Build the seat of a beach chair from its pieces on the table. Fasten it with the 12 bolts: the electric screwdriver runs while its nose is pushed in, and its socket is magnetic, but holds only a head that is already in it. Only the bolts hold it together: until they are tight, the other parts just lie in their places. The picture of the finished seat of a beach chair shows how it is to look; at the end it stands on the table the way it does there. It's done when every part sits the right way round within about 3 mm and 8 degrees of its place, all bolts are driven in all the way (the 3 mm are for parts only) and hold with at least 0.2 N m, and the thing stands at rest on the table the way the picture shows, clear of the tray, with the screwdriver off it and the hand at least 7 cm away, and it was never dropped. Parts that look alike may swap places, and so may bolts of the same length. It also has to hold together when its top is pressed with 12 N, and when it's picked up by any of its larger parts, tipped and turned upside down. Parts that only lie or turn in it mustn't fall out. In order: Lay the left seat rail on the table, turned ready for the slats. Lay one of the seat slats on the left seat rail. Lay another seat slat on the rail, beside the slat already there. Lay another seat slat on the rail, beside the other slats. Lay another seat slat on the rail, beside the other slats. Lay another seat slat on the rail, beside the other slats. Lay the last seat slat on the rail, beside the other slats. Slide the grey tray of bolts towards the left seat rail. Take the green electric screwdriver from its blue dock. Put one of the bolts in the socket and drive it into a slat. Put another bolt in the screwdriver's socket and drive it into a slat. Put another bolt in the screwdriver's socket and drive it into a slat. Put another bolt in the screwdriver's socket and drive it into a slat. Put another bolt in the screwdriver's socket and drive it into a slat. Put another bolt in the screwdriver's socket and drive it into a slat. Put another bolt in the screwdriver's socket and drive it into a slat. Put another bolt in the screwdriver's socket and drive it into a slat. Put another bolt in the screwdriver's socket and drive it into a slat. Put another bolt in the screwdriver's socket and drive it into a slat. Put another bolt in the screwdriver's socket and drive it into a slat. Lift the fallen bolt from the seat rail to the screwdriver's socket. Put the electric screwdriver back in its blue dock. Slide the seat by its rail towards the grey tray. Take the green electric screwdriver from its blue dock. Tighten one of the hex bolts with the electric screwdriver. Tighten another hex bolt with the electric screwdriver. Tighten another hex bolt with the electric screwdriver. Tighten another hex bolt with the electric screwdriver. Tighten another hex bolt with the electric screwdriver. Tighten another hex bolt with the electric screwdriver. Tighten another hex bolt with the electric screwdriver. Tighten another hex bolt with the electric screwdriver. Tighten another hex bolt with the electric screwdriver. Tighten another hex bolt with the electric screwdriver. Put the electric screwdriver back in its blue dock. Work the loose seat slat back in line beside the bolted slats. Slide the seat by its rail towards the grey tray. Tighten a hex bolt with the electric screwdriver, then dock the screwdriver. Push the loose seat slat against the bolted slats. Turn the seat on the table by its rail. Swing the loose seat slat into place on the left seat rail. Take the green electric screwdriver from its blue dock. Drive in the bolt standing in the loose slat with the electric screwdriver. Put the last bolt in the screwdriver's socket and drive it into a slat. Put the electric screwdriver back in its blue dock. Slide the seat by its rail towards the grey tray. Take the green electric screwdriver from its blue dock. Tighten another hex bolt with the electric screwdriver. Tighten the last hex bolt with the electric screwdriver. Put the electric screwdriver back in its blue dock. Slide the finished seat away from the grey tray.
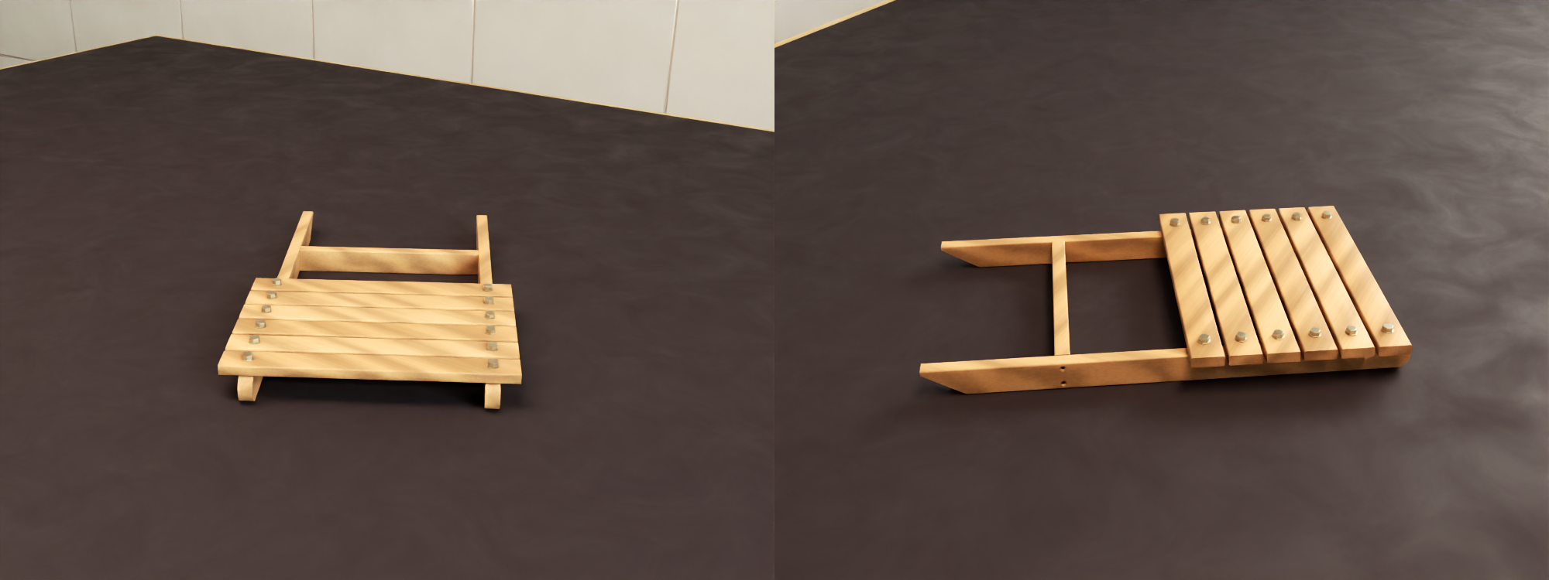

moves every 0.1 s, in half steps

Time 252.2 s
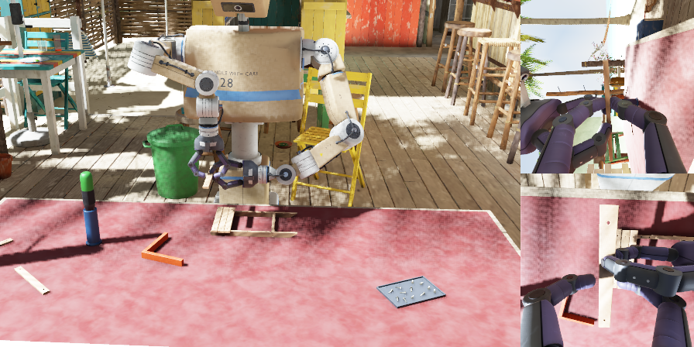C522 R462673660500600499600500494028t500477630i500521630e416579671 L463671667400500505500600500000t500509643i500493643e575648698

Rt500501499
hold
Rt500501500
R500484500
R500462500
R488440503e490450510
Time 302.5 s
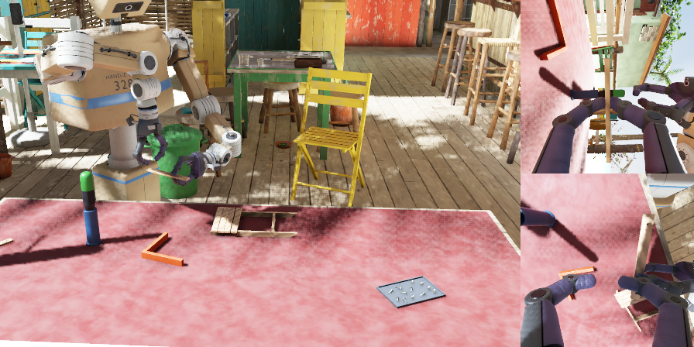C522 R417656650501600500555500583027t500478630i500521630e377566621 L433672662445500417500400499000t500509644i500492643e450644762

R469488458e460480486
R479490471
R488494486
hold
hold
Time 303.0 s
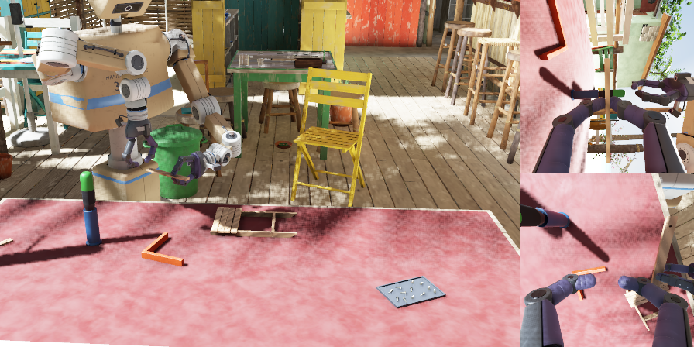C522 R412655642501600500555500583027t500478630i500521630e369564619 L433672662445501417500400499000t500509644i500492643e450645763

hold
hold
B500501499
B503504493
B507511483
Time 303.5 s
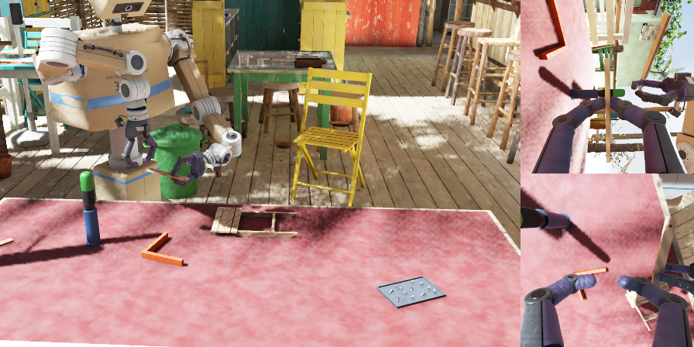C522 R412655642501600499556500583027t500478630i500521630e369564619 L433672662444501417500400499000t500509644i500492643e450645762

B512519471
B517526460
B521533449
L499496503 B525538440
B529543432
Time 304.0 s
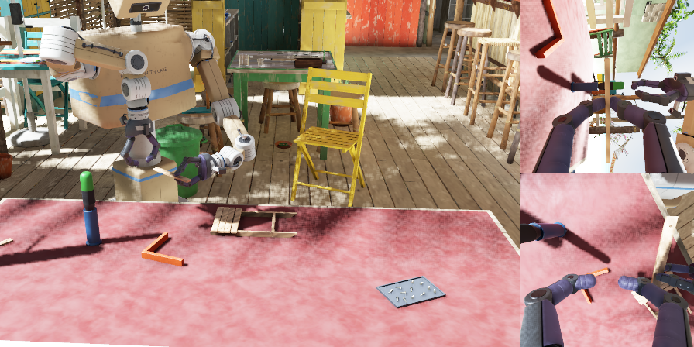C522 R412655644501600499568500573027t500478630i500521630e367564628 L436672660432500427500400500000t500509644i500492643e469644756

B532547426
B535551420
Lt500483491 B535551420
B536551419
B536551418
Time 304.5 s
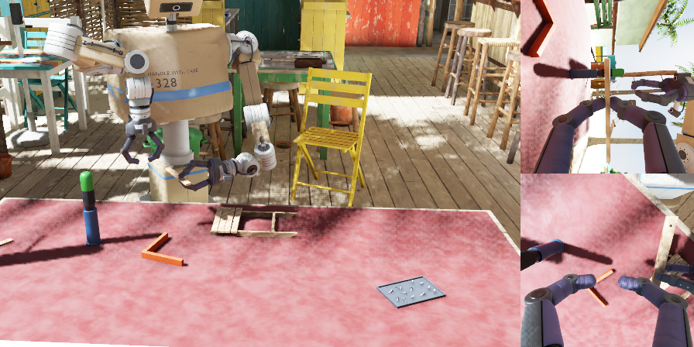C522 R413655647500600499587500549027t500478630i500521630e364564644 L441672655413500451500400500000t500509644i500492643e499644739

B534549423
B531546429
B529543434
B525537442
B520530453
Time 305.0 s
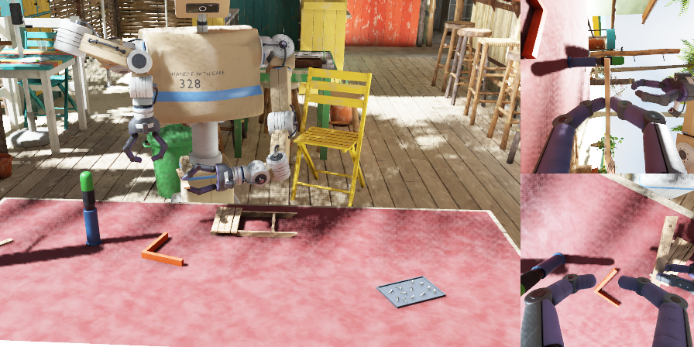C522 R415655649500600499596500527027t500478630i500521630e366564658 L444672650404500473500400500000t500509644i500492643e520645717

B515523464
B510516475
B505508487
hold
hold
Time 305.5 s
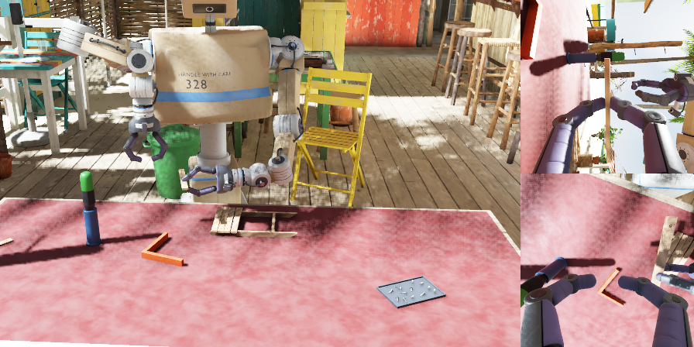C522 R415655649500600499598500521027t500478630i500521630e367563662 L443672649402500479500400500000t500509644i500492643e526645709

hold
hold
hold
hold
hold
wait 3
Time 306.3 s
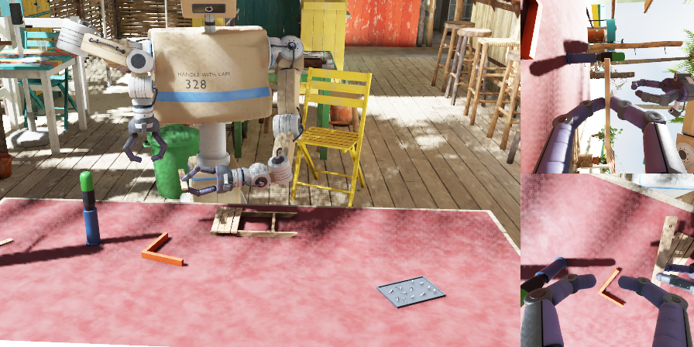C522 R415655649500600499598500521027t500478630i500521630e368564662 L443672649402501479500400500000t500509644i500492643e526645709

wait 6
L505496504497500499500
L515498505486502492500
L527500507472502484500
L539502512453506474500
L545502513437510467500
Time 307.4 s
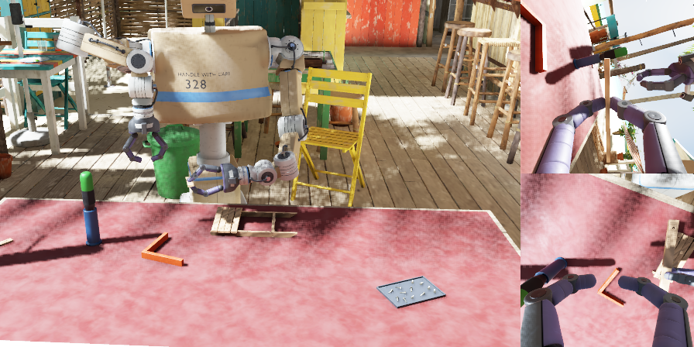C522 R415655649500600499598500521027t500478630i500521630e368564662 L449673650402510481486404525000t500509644i500492643e530647711

L545504513427514461500
L544504512423518459500
L543504510420524458500
L540502509421530460500
L537502508421534460500
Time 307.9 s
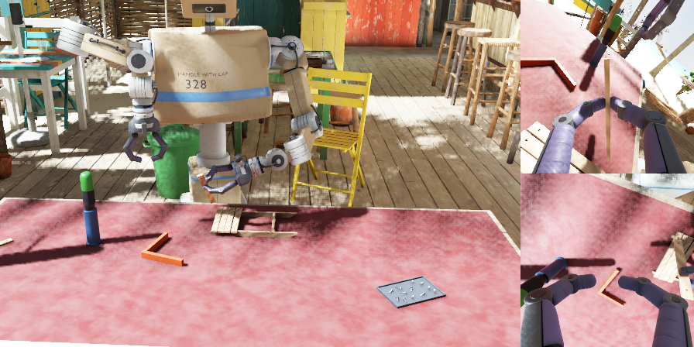C522 R415655649500600499598500521027t500478630i500521630e368564662 L460675652407533486470453583000t500509644i500492643e543646713

L537500508424538461500
L535500508428540463500
L535500508431544464500
L535500508432548466500
L536498509433552465500i500525486
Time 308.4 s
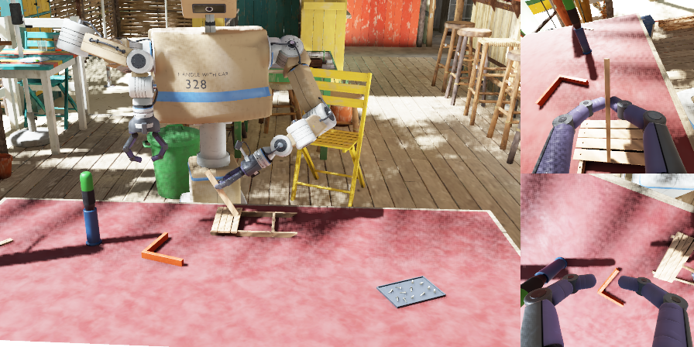C522 R415655649500600499598500521027t500478630i500521630e368564662 L470677653417555491504521598000t500509644i500492643e552638708

L534500510434558466500
L534504510437560467500
L536506509443562469500
L537506511445566469500
L537508511446570471500e511444468
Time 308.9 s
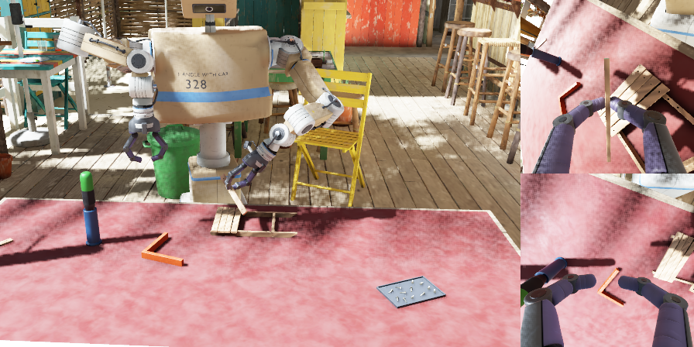C522 R415655649500600499598500521027t500478630i500521630e368564662 L479679656433574498561556556000t500509644i500492643e557627701

L537512511449570472500
L538516510457566474500e506448474
L536520509465560479500e503450477
L533522509475546485500
L526528508485528490500
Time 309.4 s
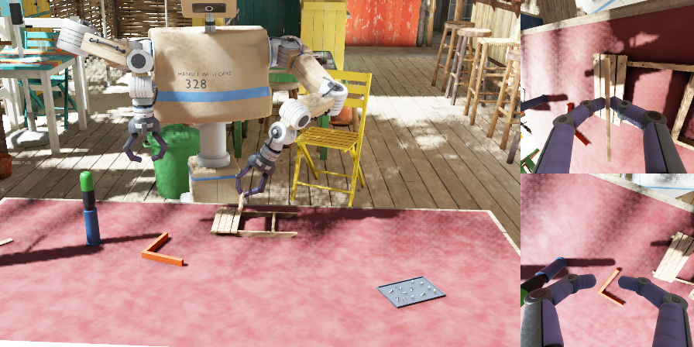C522 R415655649500600499598500521027t500478630i500521630e368563662 L489685658448586503586552498000t500509644i500492643e560615696

L517544509494514494500
L509556508
L500550507
L494534506
L495514503
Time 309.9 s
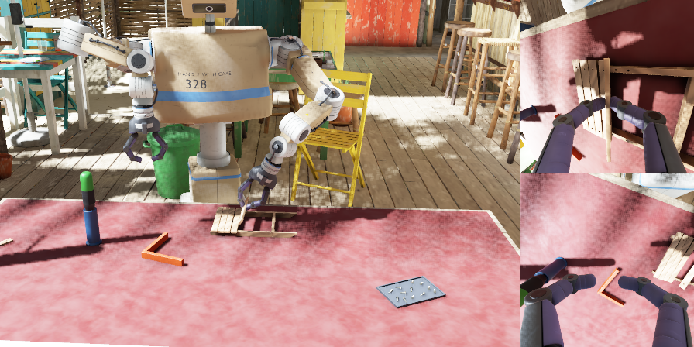C522 R415655649500600499598500521027t500478630i500521630e368563662 L490697659450586504586550495000t500509644i500492643e557620697

L499504503
hold
hold
L499496503
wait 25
L501498502
L500508500
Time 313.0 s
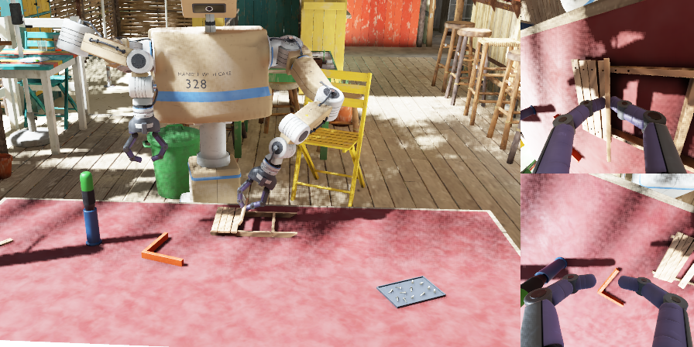C522 R415655649500600499598500521027t500478630i500521630e368563662 L489697659450587503586550495000t500509644i500492643e557620697

L499520498500498500500
L499526498
L500524500t500485492i500522488
L501514502t500493497i500511496
L501504502t500501500i500499500
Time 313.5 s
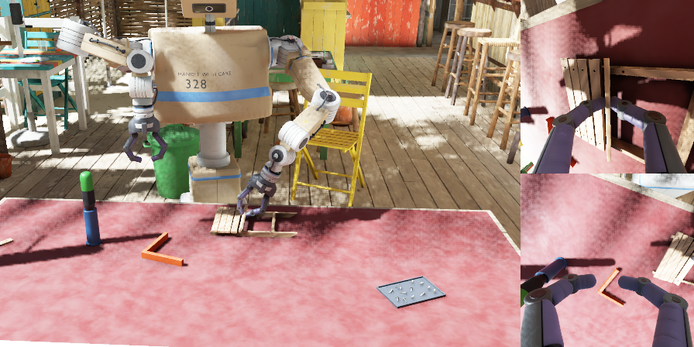C522 R415655649500600499598500521027t500478630i500521630e368563662 L489703658450586503586550496000t500509644i500492644e554623697

L501498502t500503500i500498500
Lt500504500i500496500
Lt500507501i500493501
Lt500507501i500491502
Lt500506501
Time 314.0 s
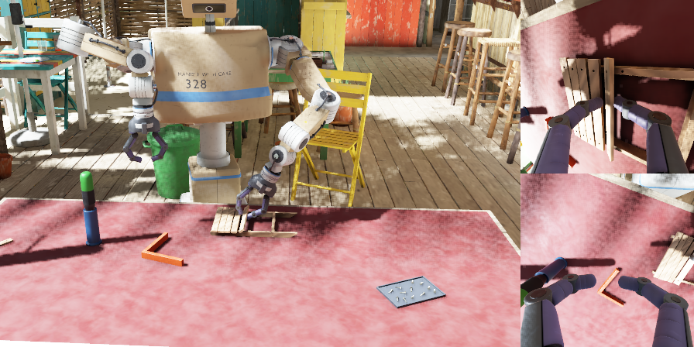C522 R415655649500600499598500521027t500478630i500521630e368563662 L489703658450587503586550496015t500517645i500485645e554623697

Lt500503501
hold
L504496502t500501501i500498501
L508496502
L513496502
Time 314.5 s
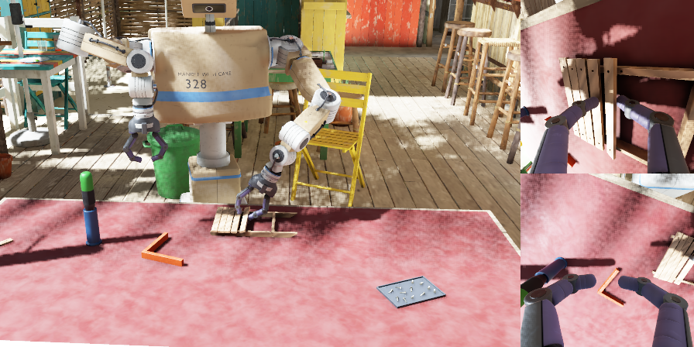C522 R415655649500600499598500521027t500478630i500521630e368563662 L490703658450587503586550496023t500520646i500481646e555622697

L513496502
L514496501
L514488501503498501500
L513478502503496501500
L509476499509486499500
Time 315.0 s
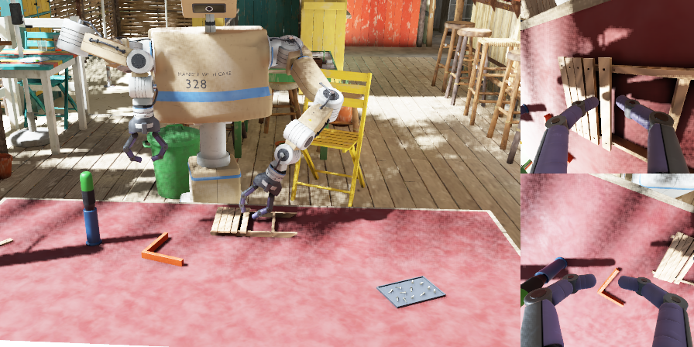C522 R415655649500600499598500521027t500478630i500521630e368563662 L493701657450586504586551497024t500521646i500480647e557621698

L508480498515472498500t500502500i500498500
L507484496527456498500t500504500i500496500
L508486498534442499500t500502500i500498500
L507486496538432499500t500508500i500492500
L508488493542428497500t500502500i500498500
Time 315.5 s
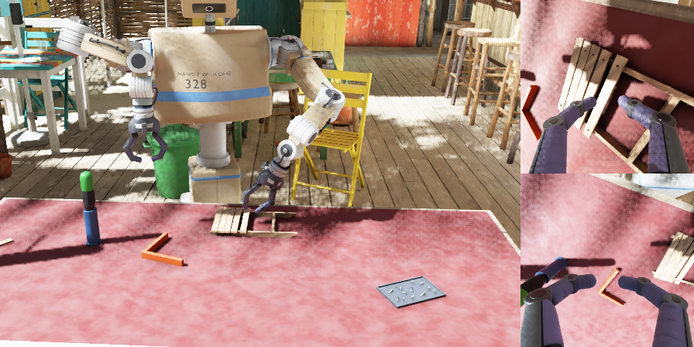C522 R415655649500600499598500521027t500478630i500521630e368563662 L496697656449586503578544545031t500524646i500477647e558622698

L507490492542426497500t500511500i500488500
L507492489542426497500t500502500i500498500
L508494491540430498500t500512500i500487500
L507496489540430498500t500502500i500498500
L508500491534440499500t500513500i500487500
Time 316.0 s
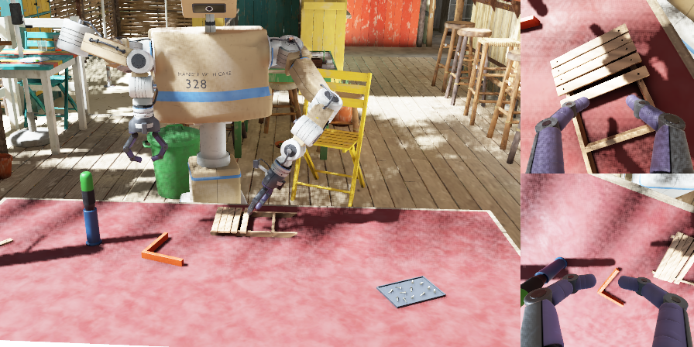C522 R415655649500600499598500521027t500478630i500521630e368563662 L498696652450586503531515594054t500536646i500465647e555623697

L507504492527452498500t500502500i500498500
L504508495518468499500t500512500i500487500
L502512499511482498500
L501510502
L499502503
